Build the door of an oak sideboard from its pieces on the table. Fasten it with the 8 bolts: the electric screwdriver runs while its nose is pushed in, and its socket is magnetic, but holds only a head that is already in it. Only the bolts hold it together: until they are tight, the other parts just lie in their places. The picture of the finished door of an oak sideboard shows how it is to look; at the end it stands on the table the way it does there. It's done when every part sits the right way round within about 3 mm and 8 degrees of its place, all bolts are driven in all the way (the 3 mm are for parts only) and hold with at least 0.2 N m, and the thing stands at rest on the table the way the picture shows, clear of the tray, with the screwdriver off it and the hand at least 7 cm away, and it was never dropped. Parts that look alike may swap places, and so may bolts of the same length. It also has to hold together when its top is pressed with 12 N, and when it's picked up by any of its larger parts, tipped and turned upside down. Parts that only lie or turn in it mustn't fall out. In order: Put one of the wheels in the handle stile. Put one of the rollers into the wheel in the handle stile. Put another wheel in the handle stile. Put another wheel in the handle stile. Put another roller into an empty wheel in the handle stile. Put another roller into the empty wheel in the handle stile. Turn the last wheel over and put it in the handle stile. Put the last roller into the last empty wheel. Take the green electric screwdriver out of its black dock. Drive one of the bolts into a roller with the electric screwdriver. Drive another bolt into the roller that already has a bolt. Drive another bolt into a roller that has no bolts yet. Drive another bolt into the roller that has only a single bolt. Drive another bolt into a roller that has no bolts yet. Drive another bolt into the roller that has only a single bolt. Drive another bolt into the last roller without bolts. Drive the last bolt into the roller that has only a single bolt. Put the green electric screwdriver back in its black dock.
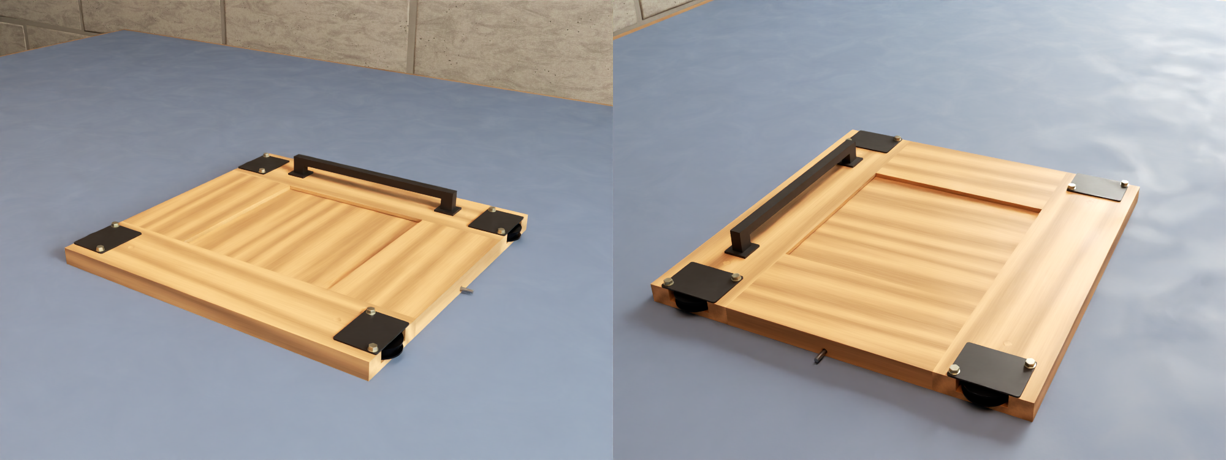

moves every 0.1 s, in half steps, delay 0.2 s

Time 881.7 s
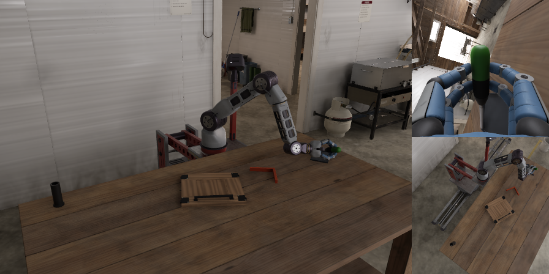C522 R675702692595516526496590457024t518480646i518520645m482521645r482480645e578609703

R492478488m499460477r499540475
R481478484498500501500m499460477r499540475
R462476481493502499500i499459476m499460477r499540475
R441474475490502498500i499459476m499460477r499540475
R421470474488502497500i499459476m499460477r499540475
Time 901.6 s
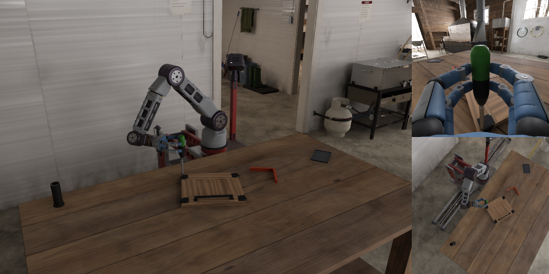C522 R469675646594501467467500406024t518480646i518520645m482520645r482480645e455600704

Ri499459476r499540476
Ri499459476r499540476
Ri499459476m499460476r499540476
Ri499459476m499460476r499540476
Ri499459476r499540476
Ri499459476r499540476
Ri499459476m499460476r499540476
Ri499459476m499460476r499540476
Ri499459476m499460476r499540476
Ri499459476m499460476r499540476
Ri499459476m499460476r499540476
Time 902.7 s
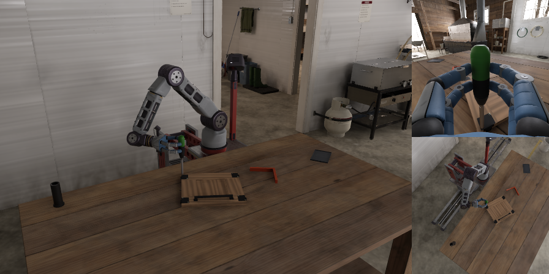C522 R469675646594501467467499406024t518480646i518520645m482520645r482480645e454600703

Ri499459476m499460476r499540476
Ri499459476m499460476r499540476
Ri499459476m499460476r499540476
Ri499459476m499460476r499540476
Ri499459476m499460476r499540476
Ri499459476m499460476r499540476
Ri499459476m499460476r499540476
Ri499459476m499460476r499540476
Ri499459476m499460476r499540476
Ri499459476m499460476r499540476
Ri499459476m499460476r499540476
Ri499459476m499460476r499540476
Ri499459476m499460476r499540476
Ri499459476m499460476r499540476
Ri499459476m499460476r499540476
Ri499459476m499460476r499540476
Ri499459476m499460476r499540476
R500500500i499459476m499460476r499540476
R500496500i499459476m499460476r499540476
R500496500i499459476m499460476r499540476
Ri499459476m499460476r499540476
Ri499459476m499460476r499540476
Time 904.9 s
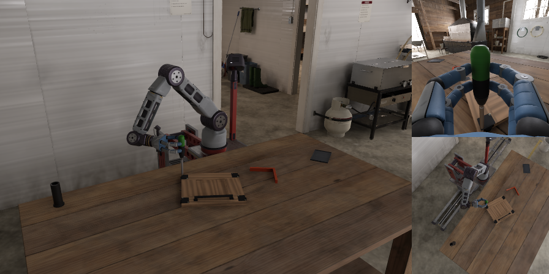C522 R469675646594501467467500406024t518480646i518520645m482520645r482480645e454600704

R500502500i499459476m499460476r499540476
R500504500i499459476m499460476r499540476
R500504500i499459476m499460477r499540477
Ri499459476m499460477r499540477
Ri499459476m499460477r499540477
Ri499459476m499460476r499540476
Ri499459476m499460476r499540476
Ri499459476m499460477r499540477
Ri499459476m499460477r499540477
Ri499459476m499460477r499540477
Ri499459476m499460477r499540477
Ri499459476m499460477r499540477
Ri499459476m499460477r499540477
Ri499459476m499460477r499540477
Ri499459476m499460477r499540477
Ri499459476m499460477r499540477
Ri499459476m499460477r499540477
Ri499459476m499460477r499540477
Ri499459476m499460477r499540477
Ri499459476m499460477r499540477
Ri499459476m499460477r499540477
Ri499459476m499460477r499540477
Ri499459476m499460477r499540477
Ri499459476m499460477r499540477
Ri499459476m499460477r499540477
Ri499459476m499460477r499540477
Ri499459476m499460477r499540477
Ri499459476m499460477r499540477
Ri499459476m499460477r499540477
Ri499459476m499460477r499540477
Ri499459476m499460477r499540477
R500500500t501529485i499459476m499460477r499540477
R500498500i499459476m499460477r499540477
R500498500i499459476m499460477r499540477
Ri499459476m499460477r499540477
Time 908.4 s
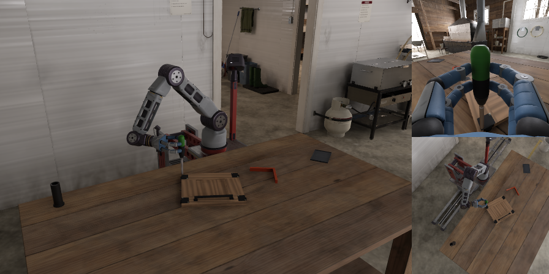C522 R469675646594501467467500406024t519481646i518520645m482520645r482480645e454600704

Ri499459476m499460477r499540477
R500502500i499459476m499460477r499540477
R500504500i499459476m499460477r499540477
R500504500i499459476m499460477r499540477
Ri499459476m499460477r499540477
Ri499459476m499460477r499540477
Ri499459476m499460477r499540477
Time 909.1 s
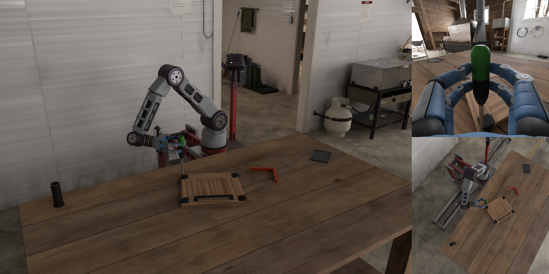C522 R469676646594501467467500406024t519481646i518520645m482520645r482480645e454600703

Ri499459476m499460477r499540477
Ri499459476m499460477r499540477
Ri499459476m499460477r499540477
Rt499529486i499459476m499460477r499540477
Ri499459476m499460477r499540477
Ri499459476m499460477r499540477
Ri499459476m499460477r499540477
Ri499459476m499460477r499540477
Ri499459476m499460477r499540477
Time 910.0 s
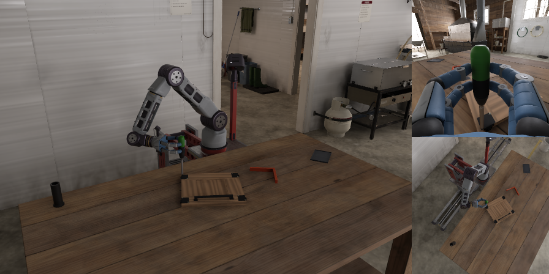C522 R469676646594501467467500406024t518481646i518520645m482520645r482480645e454600703

Ri499459476m499460477r499540477
Ri499459476m499460477r499540477
Ri499459476m499460477r499540477
Ri499459476m499460477r499540477
Ri499459476m499460477r499540477
Ri499459476m499460477r499540477
Ri499459476m499460477r499540477
Ri499459476m499460477r499540477
Ri499459476m499460477r499540477
Ri499459476m499460477r499540477
Ri499459476m499460477r499540477
Ri499459476m499460477r499540477
Ri499459476m499460477r499540477
Ri499459476m499460477r499540477
Ri499459476m499460477r499540477
Ri499459476m499460477r499540477
Ri499459476m499460477r499540477
Ri499459476m499460477r499540477
R500500500i499459476m499460477r499540477
Ri499459476m499460477r499540477
R501502502i499459476m499460477r499540477
R501502502i499459476m499460477r499540477
R500504500i499459476m499460477r499540477
Ri499459476m499460477r499540477
Ri499459476m499460477r499540477
Ri499459476m499460477r499540477
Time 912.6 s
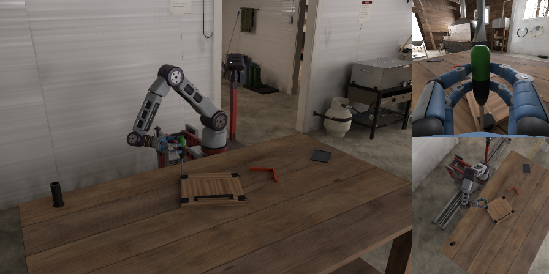C522 R469676646594501467467500406024t518480646i518520645m482520645r482480645e454601703

Ri499459476m499460477r499540477
Ri499459476m499460477r499540477
Ri499459476m499460477r499540477
Ri499459476m499460477r499540477
Ri499459476m499460477r499540477
Ri499459476m499460477r499540477
Ri499459476m499460477r499540477
Ri499459476m499460477r499540477
Ri499459476m499460477r499540477
Ri499459476m499460477r499540477
Ri499459476m499460477r499540477
Ri499459476m499460477r499540477
Ri499459476m499460477r499540477
Ri499459476m499460477r499540477
Ri499459476m499460477r499540477
Ri499459476m499460477r499540477
Ri499459476m499460477r499540477
Ri499459476m499460477r499540477
Ri499459476m499460477r499540477
Ri499459476m499460477r499540477
Ri499459476m499460477r499540477
Ri499459476m499460477r499540477
Ri499459476m499460477r499540477
Ri499459476m499460477r498540477
Ri498459476m498460477r498540477
Ri498459476m498460477r498540477
Ri498459476m498460477r498540477
R500506500i498459476m498460477r498540477
R500508500i498459476m498460477r498540477
R502508499i498459476m498460477r498540477
Ri498459476m498460477r498540477
Ri498459476m498460477r498540477
Ri498459476m498460477r498540477
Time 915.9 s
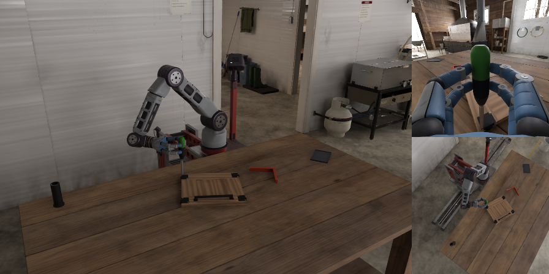C522 R469677646594501467467499406024t519481646i518520645m482520645r482480645e454601703

Ri498459476m498460477r498540477
Ri498459476m498460477r498540477
Ri498459476m498460477r498540477
Ri498459476m498460477r498540477
R499504498i498459476m498460477r498540477
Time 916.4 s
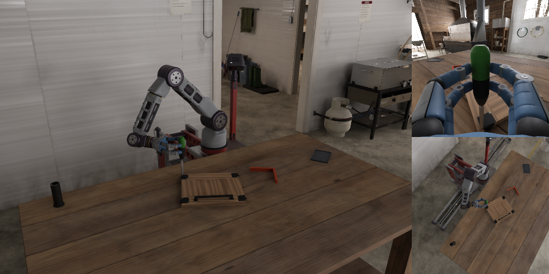C522 R469677646594501467467499406024t519481646i518520645m482520645r482480645e454601703

Ri498459476m498460477r498540477
Rt501529486i498459476m498460477r498540477
Ri498459476m498460477r498540477
R500506500i498459476m498460477r498540477
Ri498459476m498460477r498540477
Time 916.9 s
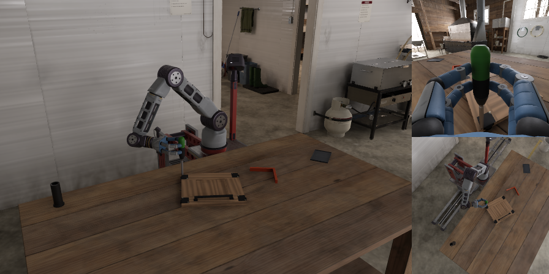C522 R469677646594501467467500406024t519481646i518520645m482520645r482480645e453601703

R501506502i498459476m498460477r498540477
Ri499459476m498460477r498540477
Ri499459476m499460477r499540477
Ri499459476m499460477r499540477
R500506500i499459476m499460477r499540477
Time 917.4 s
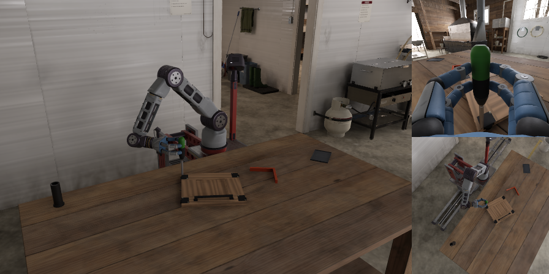C522 R469677646594501467467499406024t519481646i518520645m482520645r482480645e453601703

Rt499529486i499459476m499460477r499540477
Ri499459476m499460477r499540477
Ri499459476m499460477r499540477
Ri499459476m499460477r499540477
Ri499459476m499460477r499540477
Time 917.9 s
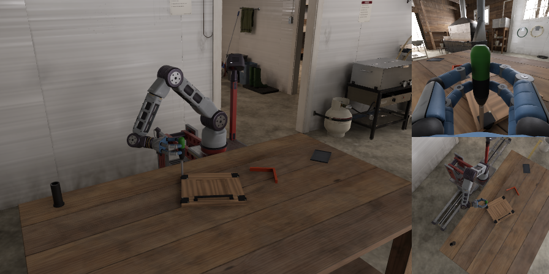C522 R469678646594501467467499406024t519481646i518520645m482520645r482480645e453602703

Ri499459476m499460477r499540477
R502506499i499459476m499460477r499540477
Ri499459476m499460477r499540477
Ri499459476m499460477r499540477
Ri499459475m499460476r499540477
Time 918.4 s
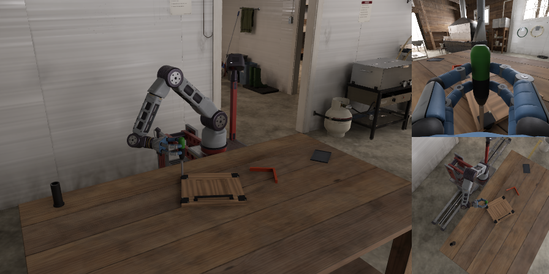C522 R469678646594501467467499406024t519481646i518520645m482520645r482480645e453602703

R500504500t500528486i499457474m499459475r499538478
R500504500500502500500i499457474m499459475r499538478
Ri499458475m499459476r499539478
Ri499458475m499459476r499539478
Ri499458475m499459476r499539478
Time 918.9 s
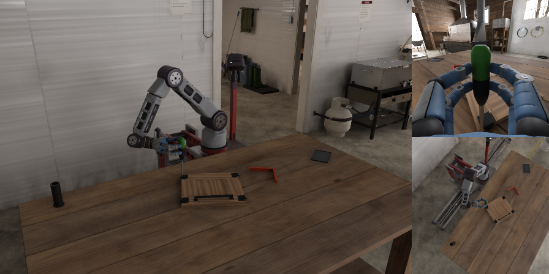C522 R469678646594501467467499406024t519481645i518521646m482521645r482481645e453602703

Ri499458475m499459476r499539478
Ri499458475m499459476r499539478
Ri499458475m499459476r499539478
Ri499458475m499459476r499539478
Ri499458475m499459476r499539478
Ri499458474m499459476r499539478
Ri499458474m499459476r499539478
Ri499458475m499459476r499539478
Ri499458475m499459476r499539478
Ri499458475m499459476r499539478
Ri499458475m499459476r499539478
Ri499458475m499459476r499539478
Ri499458475m499459476r499539478
Ri499458475m499459476r499539478
Ri499458475m499459476r499539478
Ri499458475m499459476r499539478
Ri499458474m499459475r499539478
Ri499458474m499459475r499539478
Ri499458474m499459475r499539478
Ri499458475m499460476r499539478
Ri499458475m499460476r499539478
Ri499458475m499460476r499539478
Ri499458475m499460476r499539478
Ri499458475m499460476r499539478
Ri499458475m499460476r499539478
Ri499458475m499460476r499539478
Ri499458475m499460476r499539478
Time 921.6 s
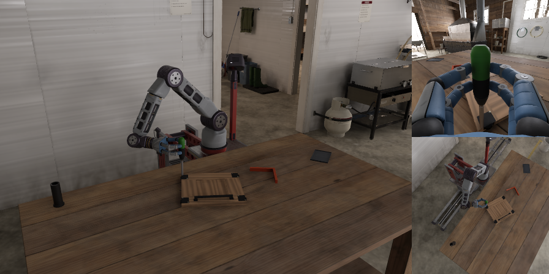C522 R469678646594501466466499406024t519481646i518521646m482521645r482481645e453602703

Ri499458475m499460476r499539478
Ri499458474m499460476r499539478
R506502499502500504500i499458474m499460476r499539478
R513496496504500509500i499458474m499460476r499539478
R523494493506500517500i499458475m499460476r499539478
R533496491508500525500i499458474m499459476r499539478
R540500487510500531500i499458474m499459476r499539478
R542502486512500530500i499458474m499459476r499539478
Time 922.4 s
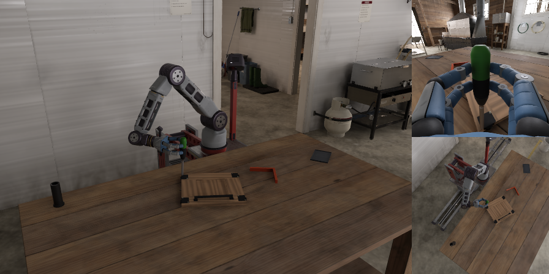C522 R472677645594508466466499406024t519481646i518521646m482521645r482481645e457598704

R540504485511500528500i499458475m499459476r499539478
R538504486508500527500i499458475m499459476r499539478
R531502490507502523500i499458475m499459476
R523500493506502517500i499458474m499460476r499539478
R519496493505500511500i499458475m499460476r499539478
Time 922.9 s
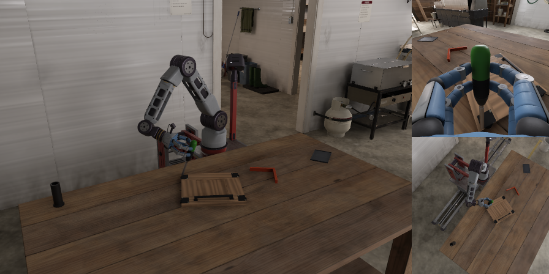C522 R482679641588536469467499406024t519481646i518521646m482520645r482481645e471588708

R514488493503500507500i499458475m499460476r499539478
R511482495i499458475m499460476r499539478
R511478495m499460476r499539478
R509482496m499460476r499539478
R504490498m499460476r499539478
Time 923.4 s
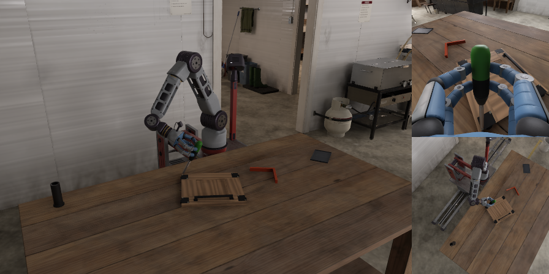C522 R486678640584546470467499406024t519481646i518521645m482520645r482480645e478584711

Rm499460476r499539478
Rm499460476r499539478
Rm499460476r499539478
Rm499460476r499539478
Rm499460476r499539478
Rm499460476r499539478
Rm499460476r499539478
Rm499460476r499539478
Rr499539478
Ri499458474r499539478
Ri499458474r499539478
Rr499539478
Rr499539478
Rr499539478
Rr499539478
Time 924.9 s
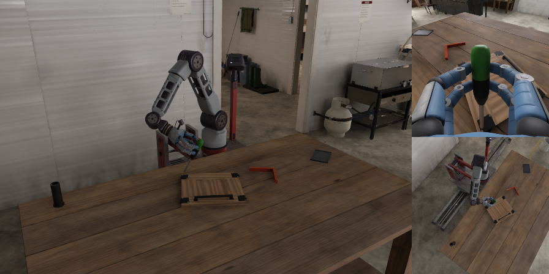C522 R488675639584546470466499406024t519481646i518521645m482520645r482480645e480583712

Rr499539478
Rr499539478
Rr499539478
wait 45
R498498501
R489490496500502500500
R475482490500506500500
R455480480499512498500
R438480472497518495500
R423478468497522493500
R415474465495524494500
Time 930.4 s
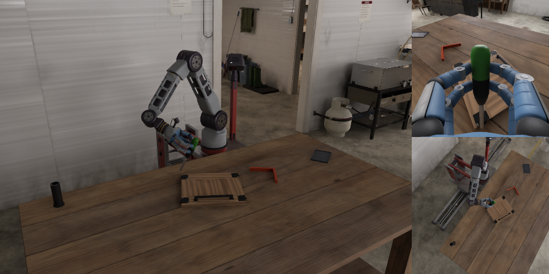C522 R481672636582545464460499408024t519481646i518521645m482520645r482480645e478583713

R409474462495526494500
R408476460497528493500
R406476461495528494500
R407476463495528494500
R405476463495528494500
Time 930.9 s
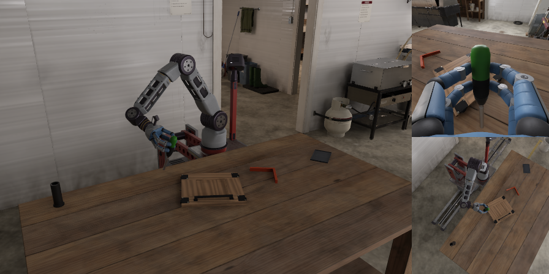C522 R457665625574538444440500420024t519481646i518521645m482520645r482480645e469587712

R404478462493528495500
R404480462493528495500
R405480463493528495500
R403480464493530495500
R401478465491530495500
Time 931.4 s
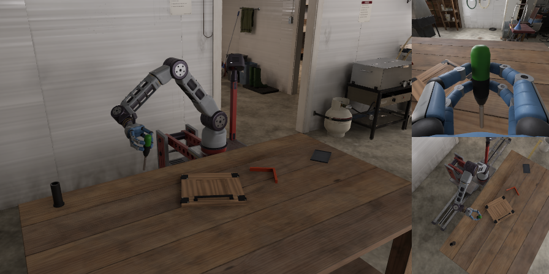C522 R433660616561531427424499435024t519481646i518521645m482520645r482480645e459593711

R400478468492530497500
R401480470492530497500
R401480470492530497500
R400480468492530497500
R401478470490532498500
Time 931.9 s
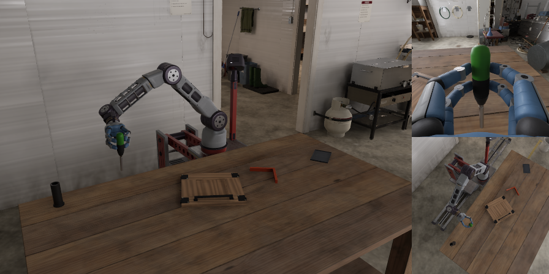C522 R402654606538523411408499460024t519481646i518521645m482520645r482480645e451599710

R404480471489532496500
R406482470490532498500
R406484470490534498500
R406486470491534500500
R408488469489534501500
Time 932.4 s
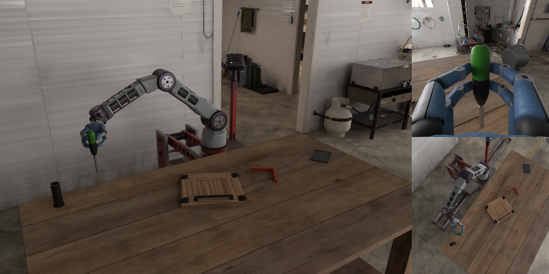C522 R375649597512515402401499488024t519481646i518521645m482520645r482480645e443607707

R410486470489534501500
R410486470489534501500
R415488470492530502500
R426494471492528502500
R440500476492524502500
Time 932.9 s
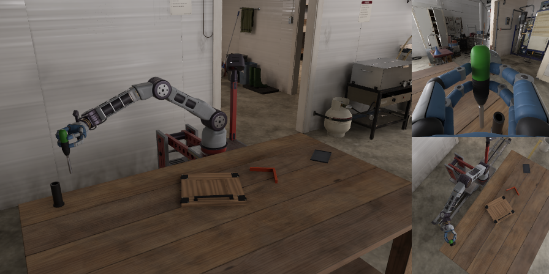C522 R351645591485507401401499515024t519481646i518520645m482520645r482480645e437617702

R452508479495520503500
R471516485496512502500
R492518493498506501500t500528486
R501514497
R502502499
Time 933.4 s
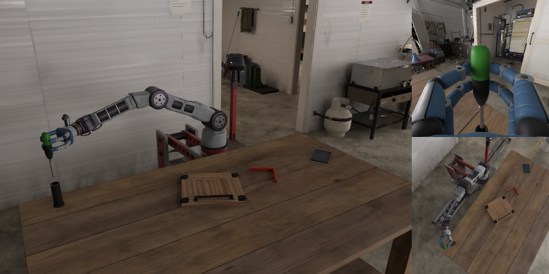C522 R335647585467501406406499533024t519481646i518520645m482520645r482480645e433628697

hold
hold
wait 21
R500504500
R500514500
R500524500
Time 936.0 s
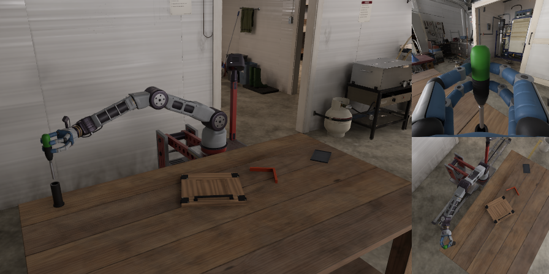C522 R336648585466501406406499534024t519481646i518520645m482520645r482480645e433629697

R500530500
R500540500
R500550500
R500558500
R500562500
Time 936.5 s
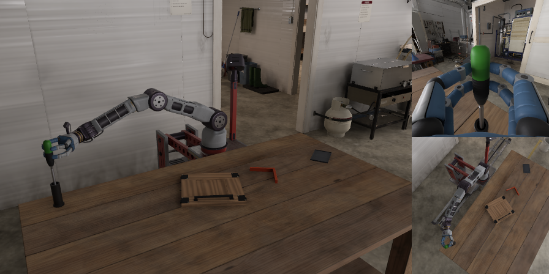C522 R336657585466501406406499534024t519481646i518520645m482520645r482480645e432631696

R500562500
R500558500
R500548500
R500540500
R500528500
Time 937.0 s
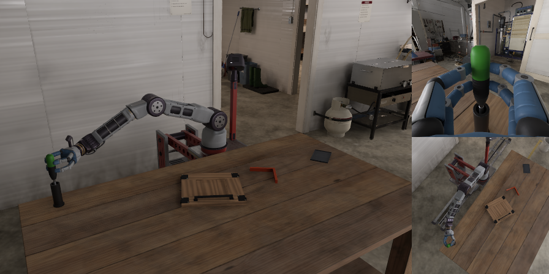C522 R336673585466501406406499534024t519481646i518520645m482520645r482480645e430638694

R502522499
R502514499
R500506500m500460475
hold
R500500500
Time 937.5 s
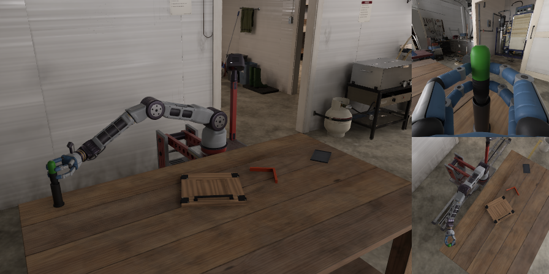C522 R336679585466501406406499534024t519481646i518520645m482520645r482480645e428642693

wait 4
Rt500518493i500472487m500473488r500525489
Rt500503499i500495499m500495499r500505499
Rt500499500i500500501m500500501r500500501
R500500500i500501500m500501500r500500499
Rt500500499r500500499
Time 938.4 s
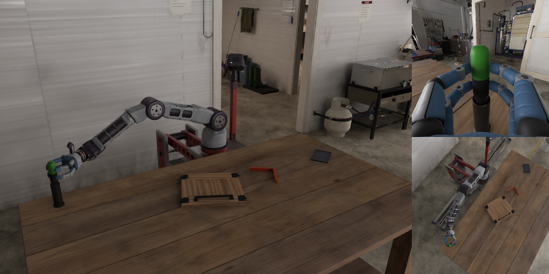C522 R336680585466501406406499534026t519479646i518521646m482521646r482479646e428642693

Ri500500499m500500499r500500499
Rt500497499i500503499m500503499r500497500
Rt500491500i500508500m500508500r500491501
Rt500488501i500512501m500512501r500488501
Rt500492501i500508501m500508501r500491501
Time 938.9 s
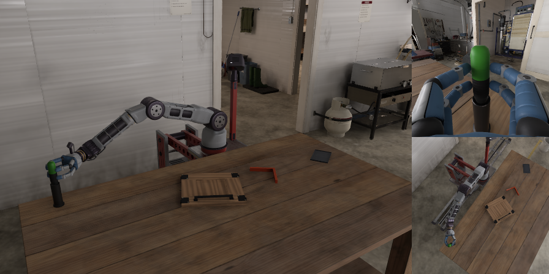C522 R336680585466501406406499534030t519477645i518524646m482524645r482477645e428642693

hold
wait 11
R501500502
R504500509
R507498519
R511498532
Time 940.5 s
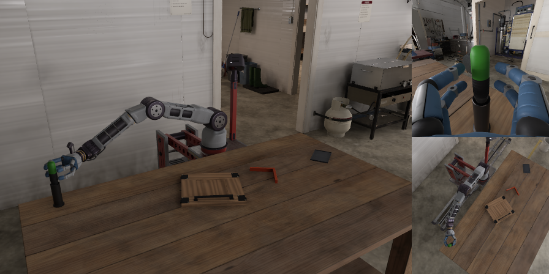C522 R336680585466501406406499534051t519466646i518533646m482533646r482466647e428642693

R514500542
R515498546
R515496546
R514478542
R512458534
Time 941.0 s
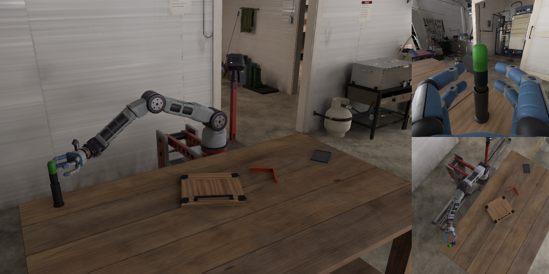C522 R339679594466501406406499534051t519466646i518533646m482533646r482466647e430633698

R509454524
R506458517
R503468512
R502476508
R502488504
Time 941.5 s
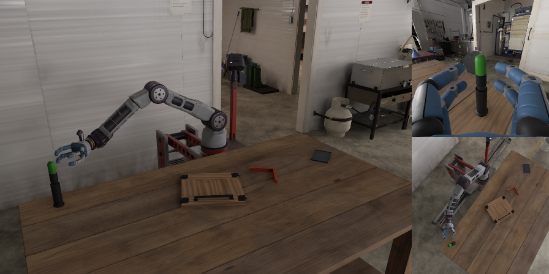C522 R342671602466501406406499534051t519466646i518533646m482533646r482466647e433622703

R501494502
hold
hold
hold
hold
